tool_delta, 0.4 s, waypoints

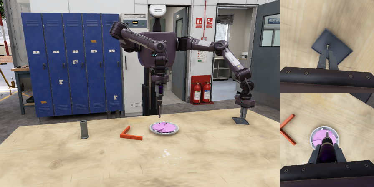R 119 296 1180, 0 100 0, 76 0 65, 34. L 686 469 1229, 0 100 0, -40 0 91, 6. Base. Camera 1273, 0 24 97, 100 2 0

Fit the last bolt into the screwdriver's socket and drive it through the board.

R500500499500500500466 L500500510500500499502 B500500500
